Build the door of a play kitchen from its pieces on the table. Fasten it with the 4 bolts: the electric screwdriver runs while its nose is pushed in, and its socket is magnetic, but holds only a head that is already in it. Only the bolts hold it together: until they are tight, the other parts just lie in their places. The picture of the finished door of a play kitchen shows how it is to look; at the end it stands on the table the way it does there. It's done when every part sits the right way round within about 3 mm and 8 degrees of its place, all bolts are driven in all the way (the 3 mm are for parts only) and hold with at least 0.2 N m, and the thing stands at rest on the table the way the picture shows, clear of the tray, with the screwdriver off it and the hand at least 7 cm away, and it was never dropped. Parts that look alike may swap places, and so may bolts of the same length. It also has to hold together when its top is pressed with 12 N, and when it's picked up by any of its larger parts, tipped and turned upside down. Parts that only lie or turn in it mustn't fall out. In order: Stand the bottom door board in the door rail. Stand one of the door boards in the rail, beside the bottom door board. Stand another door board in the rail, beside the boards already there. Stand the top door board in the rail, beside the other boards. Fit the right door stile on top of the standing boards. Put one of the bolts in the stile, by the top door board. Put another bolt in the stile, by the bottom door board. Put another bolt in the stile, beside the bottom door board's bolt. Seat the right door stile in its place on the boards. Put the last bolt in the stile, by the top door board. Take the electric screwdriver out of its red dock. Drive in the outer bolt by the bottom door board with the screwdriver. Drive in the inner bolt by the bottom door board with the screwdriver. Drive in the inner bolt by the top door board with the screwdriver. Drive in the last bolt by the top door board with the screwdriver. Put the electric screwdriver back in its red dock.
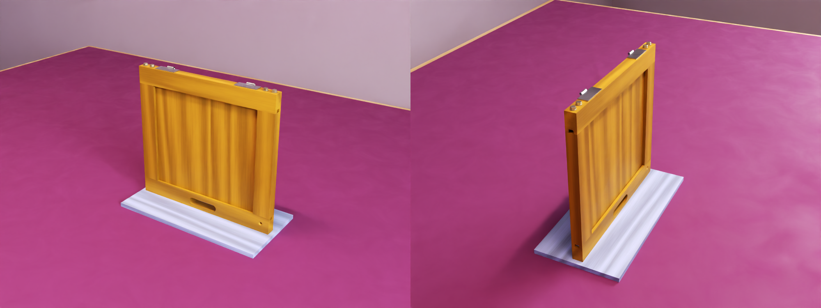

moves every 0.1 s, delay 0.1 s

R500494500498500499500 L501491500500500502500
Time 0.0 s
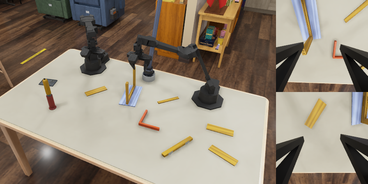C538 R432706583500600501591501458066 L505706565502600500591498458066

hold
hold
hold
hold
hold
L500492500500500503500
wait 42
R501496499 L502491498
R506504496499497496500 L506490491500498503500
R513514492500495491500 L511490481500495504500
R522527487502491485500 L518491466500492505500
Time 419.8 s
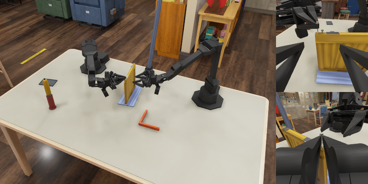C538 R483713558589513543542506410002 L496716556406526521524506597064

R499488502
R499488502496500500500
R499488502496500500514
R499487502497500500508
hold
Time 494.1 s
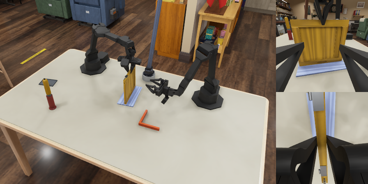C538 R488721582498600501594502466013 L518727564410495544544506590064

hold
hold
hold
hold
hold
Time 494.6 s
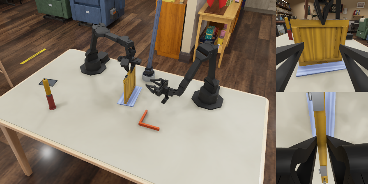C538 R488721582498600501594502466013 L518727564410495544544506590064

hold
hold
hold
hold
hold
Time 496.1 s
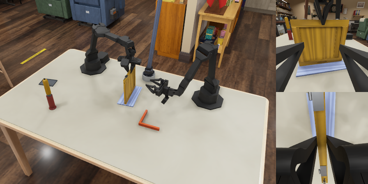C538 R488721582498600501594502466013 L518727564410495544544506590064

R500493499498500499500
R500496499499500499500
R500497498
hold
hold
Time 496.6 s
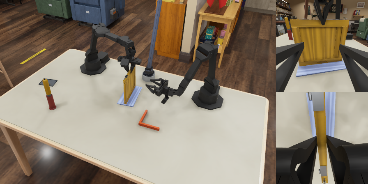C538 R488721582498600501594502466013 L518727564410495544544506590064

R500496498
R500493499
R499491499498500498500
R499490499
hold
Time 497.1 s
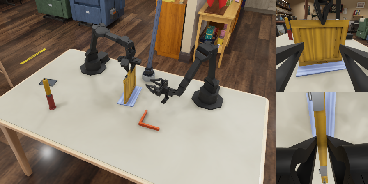C538 R488722582498600501594502466013 L518727564410495544544506590064

hold
hold
hold
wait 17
R500490499498500498519
hold
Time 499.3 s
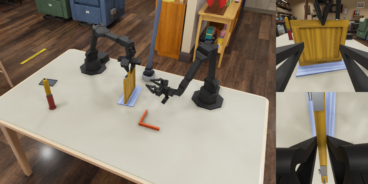C538 R488722582498600501594502466014 L518727564410495544544506590064

hold
hold
hold
hold
hold
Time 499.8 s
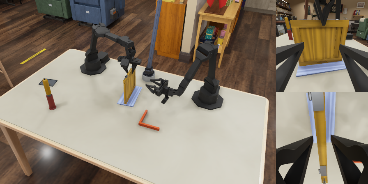C538 R488722582498600501594502466032 L518727564410495544544506590064

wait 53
R499489499 L498494499
R499483498498500499500 L490489501496497501500
R497474497498501499503 L479483503493493500500
R488460496497503498500 L467472510491487497500
R475453496496505497490 L460462516491483495500
R455459496495509497500 L463457523495482492500
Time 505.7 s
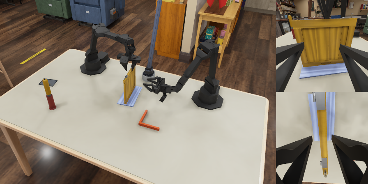C538 R485716581497600502594503465029 L510724566406504533534511594064

R439464498494512496491 L472457528499483491500
R429475502494514497500 L484461527502487492500
R428485505495515497495 L492468523503491494500
R430491510495514498500 L496475513503494497500
R432495513495514498496
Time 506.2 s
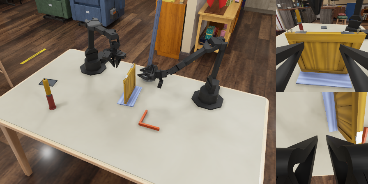C538 R462709581499600498586500450016 L503716576403518518520507598064

R432501515495515498500 L498486501
R432506514495516499500 L499490501500500502500
R432510511496517499500
R433514507497517499500
R433519501498518499500 L499490501
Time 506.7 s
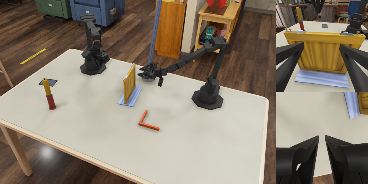C538 R435714586499600496573498432012 L503716577404521516518505598064

R433523497499518499503
R433523492499519500500
R433521490499518500497
R433523491500518500500
R432525494500518500500
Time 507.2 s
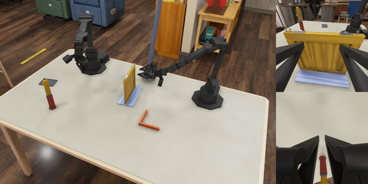C538 R405725583498600497551498414008 L503716577404521517518506598064

R433526499500518500500
R435525502500518499500
R437525507500517499500
R438524512501517499500
R439525517500517499500
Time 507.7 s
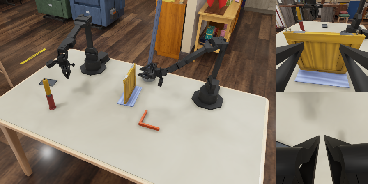C538 R378736585499600499528499404008 L503716577404521517518506598064

R441525521500518499500
R442525527500518500500
R443525533500518500500
R444524538500517500500
R446524541500517499500
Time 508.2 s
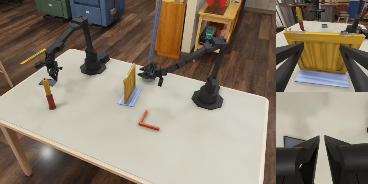C538 R355747596499600500503500400008 L503716577404521517518506598064

R450525542500516499500
R456527541500516499500
R468531532500512500500
R480533522500508500500
R490530510
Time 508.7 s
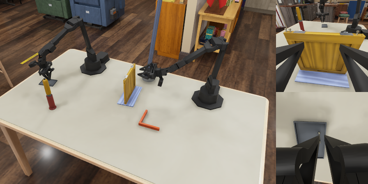C538 R339757611501600501484501401008 L503716577404521517518506598064

R496523503
R498513500
R498505499499500501500
R497499498
R496495497499500502500
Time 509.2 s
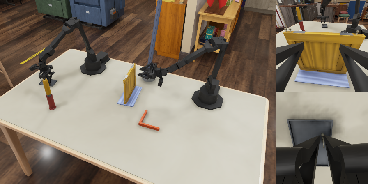C538 R337765612501600501482501402008 L503716577404521517518506598064

R496494497
hold
hold
R496494496498500502500
hold
hold
hold
hold
hold
hold
hold
hold
hold
hold
hold
hold
hold
R497494497
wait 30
R496496498499500502500
R495498499
R493499499499501503500
R493500500
R494501500500501502500
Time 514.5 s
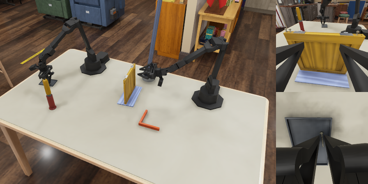C538 R336765612499600501482501402008 L503715577404521517518506598064

R496502500
R497502500500500500500
R498503499500500500500
R498503500500500499500
R498502499
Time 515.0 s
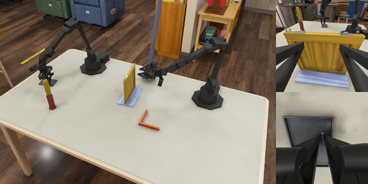C538 R336767613500600502482502402008 L503715577404521517518506598064

R498501499500500500500
R498500499
R498499498
R497497497500500501500
R497496497
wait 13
R497496497499500501497
hold
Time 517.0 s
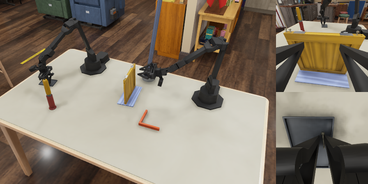C538 R336767613501600502482502402008 L503715577404521517518506598064

hold
R497496497499500501497
hold
hold
R497496497499500501506
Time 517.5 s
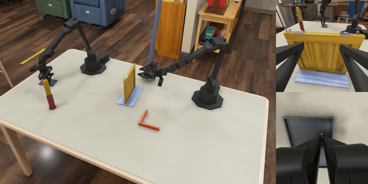C538 R336767613501600502482502402002 L503715577404521517518506598064

hold
hold
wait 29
R497486496498500502500
R497473493
R503459490497500502500
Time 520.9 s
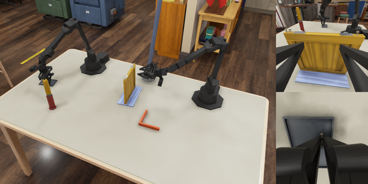C538 R336767613502600503482503402002 L503715577404521517518506598064

R512449486496500501500
R530453483496499497500
R549462481497497492500
R560469481498496489500
R565472485499495487500
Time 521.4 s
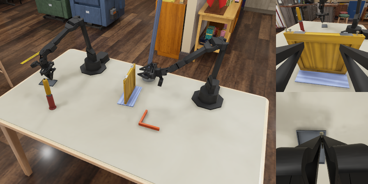C538 R347754608508600501483503401002 L503715577404521517518506598064

R565472490499495486500
R564471493500495486500
R566470495500494486500
R568469497501493486500
R570469499500492486500
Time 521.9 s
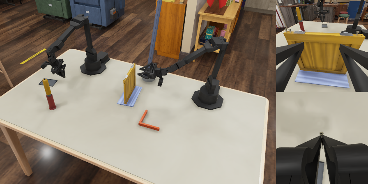C538 R376744604530595505493508401002 L503715577404521517518506598064

R570471502500492485500
R570472502500492484500
R569472500499492483500
R570473497498492483500
R571475495497492482500
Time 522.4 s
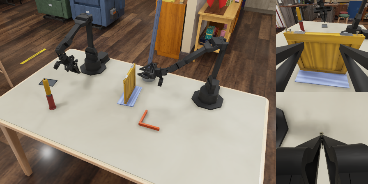C538 R404735604550586511506510401002 L503715577404521517518506598064

R571478493497492481500
R571481493497493480500
R571481492497494479500
R571480490498496478500
R570480489499497478500
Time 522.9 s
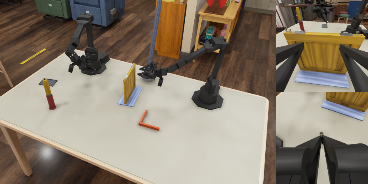C538 R429729601568572515517504402002 L503715577404521517518506598064

R570478490499497478500
R571476494500498478500
R572474497501498478500
R572472502503498478500
R571470507504498477500
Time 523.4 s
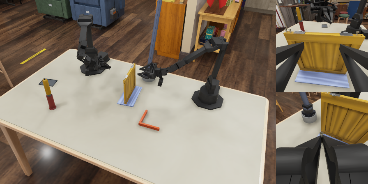C538 R460720600587546519522499403002 L503715577404521517518506598064

R569469509506499477500
R567470510507500478500
R562471511509500479500
R556473511510500480500
R545481510509500483500
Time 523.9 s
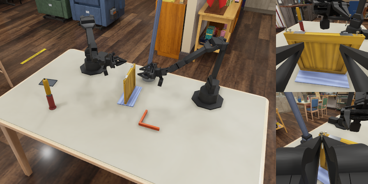C538 R487709604595517525525502403002 L503715577404521517518506598064

R534492506507501488500
R520502503504501492500
R510508501
R503507499
hold
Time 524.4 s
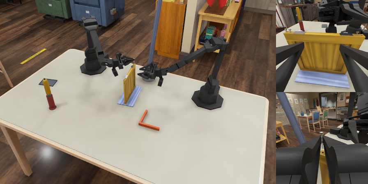C538 R495710606597505525525506403002 L503715577404520517518506598064

R500497499499500499500
R500493500498500498500
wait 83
R500495500498500500500
R501496500
R501497500498500501500
hold
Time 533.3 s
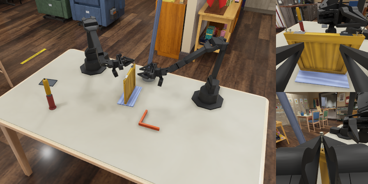C538 R495711606597506525525505403002 L503715577404520517518506598064

R502496501
hold
R501496500499500500500
R500496500
R500497500498500501500
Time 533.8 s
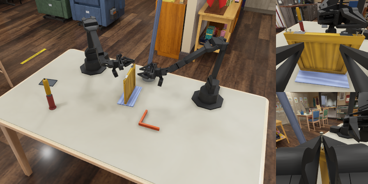C538 R496711606596507525525506403002 L503715577404520517518506598064

R500497499
R501497499498500501500
R501497499
R501497499498500501500
hold
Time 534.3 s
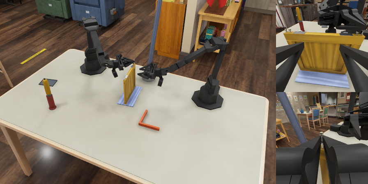C538 R496713606596509525525506403002 L503715577404520517518506598064

hold
hold
R500494499
hold
hold
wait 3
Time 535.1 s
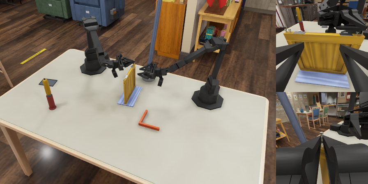C538 R496713606596510526525506403002 L503715577404520517518506598064

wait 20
R500493499498500499490
R499492499
R499492499499500498500
hold
R499492499499500498514
R499492499498500498508
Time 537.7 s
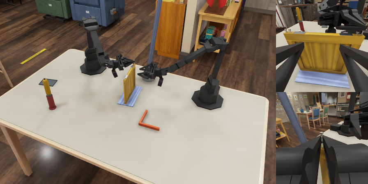C538 R495713606596510526525506403002 L503715577404520517518506598064

hold
hold
R499493498499501499509
hold
R499493498
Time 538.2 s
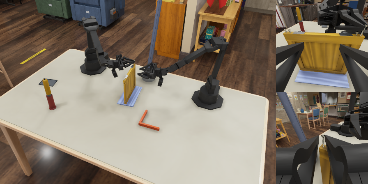C538 R496713607596509526526506404018 L503715577404520517518506598064

hold
R498493497498501499507
hold
hold
hold
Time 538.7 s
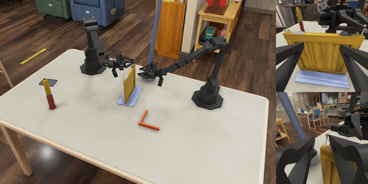C538 R496713607596509526526506404025 L503715577404520517518506598064

hold
hold
hold
hold
hold
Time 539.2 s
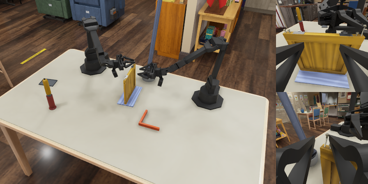C538 R496713607596509526526506404025 L503715577404520517518506598064

hold
hold
hold
hold
hold
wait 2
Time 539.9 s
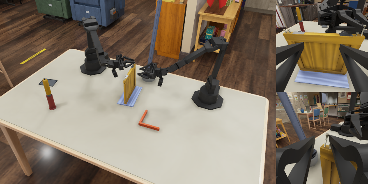C538 R496713607596510526526506404025 L503715577404520517518506598064

hold
hold
hold
hold
hold
hold
hold
hold
hold
hold
hold
hold
R499493498
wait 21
R499493498
hold
hold
hold
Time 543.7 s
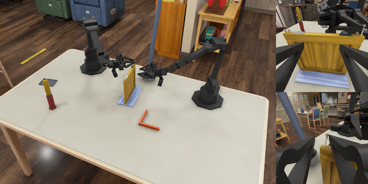C538 R495713606596510526526506404025 L503715577404520517518506598064

hold
hold
hold
hold
hold
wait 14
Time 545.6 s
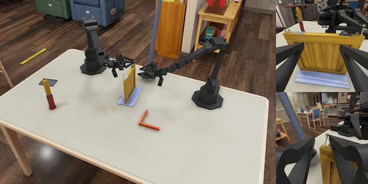C538 R495713606596510526526506403025 L503715577404520517518506598064

hold
hold
hold
hold
hold
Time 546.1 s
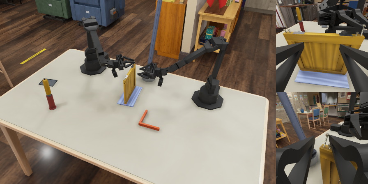C538 R495713606596510526526506403025 L503715577404520517518506598064

hold
hold
hold
hold
hold
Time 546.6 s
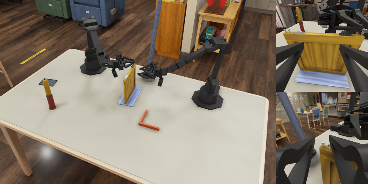C538 R495713606596510526526506403025 L503715577404520517518506598064

hold
hold
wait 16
R499493499498501499504
hold
hold
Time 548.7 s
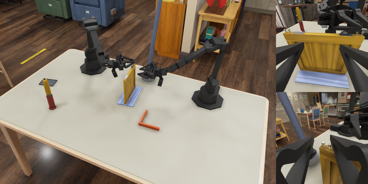C538 R495713606596510526525506403029 L503715577404520517518506598064

hold
hold
hold
hold
hold
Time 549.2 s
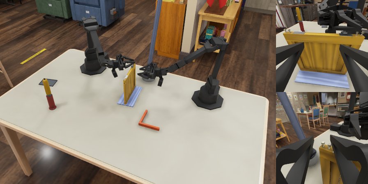C538 R495713606596510526525506403029 L503715577404520517518506598064

hold
hold
hold
hold
hold
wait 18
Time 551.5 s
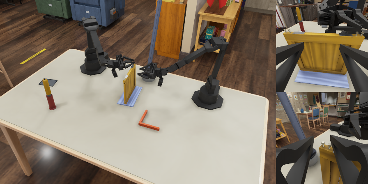C538 R495713606596510526525506403029 L503715577404520517518506598064

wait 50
R500493499
hold
hold
hold
hold
hold
hold
hold
hold
hold
hold
hold
hold
hold
hold
hold
hold
hold
hold
hold
hold
hold
R498490499498500498500 L498490500501500503493
R493481498 L492487500501502503500
R484474495 L486483501502504503475
R472470488498504498500 L480480500502507503500
R461473479499510499505 L477478499502510502469
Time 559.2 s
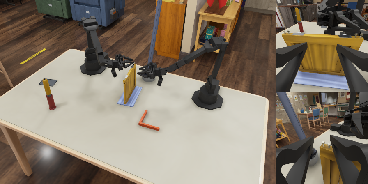C538 R494712606596510526525507404029 L501714578404520519520504598049

R453482469500516499500 L475481497501512499500
R447492464502521499508 L476485494499512497469
R443498463503523499500 L479491491497510495500
R440499464503525499503 L482495491496508495500
R438499466503526499500 L483498494496505496500
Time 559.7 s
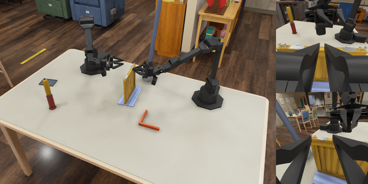C538 R473709592600509502501512401041 L492710576409524533534498594000

R436499468503526499503 L484499499
R435499471503525498500 L485499502
R434499475503526498504 L487497503
R432500479503526498500
R431502485503526498503
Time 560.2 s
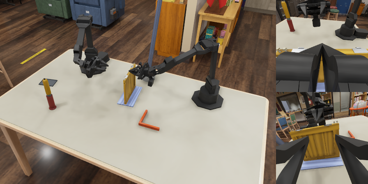C538 R447712579594509468466519408048 L487713575411529536537499593000

R430503490503526498500 L497489500
R431503495503527497504 L499487500
R432503499503527497500
R432503501503527497505 L499487500500500503500
R430503503503527498500
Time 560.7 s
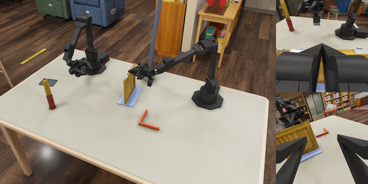C538 R421715576579510439439526425055 L487713576411529536537499593000

R429503503502526500500
R428505500501525501500
R429507496499522504500
R430509490499519506500
R431508482498516509505
